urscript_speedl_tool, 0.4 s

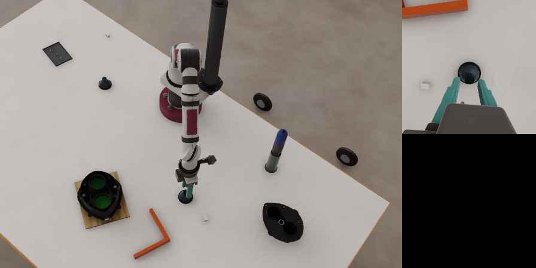R 53 1597 841, 0 100 0, -32 0 95, 32. Camera 1655, 5 83 56, 100 -6 0

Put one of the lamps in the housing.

speedl(in_tool([-0.001, 0.002, 0.027, -0.01, 0.00, 0.12]), a=5)
rq_move(153)
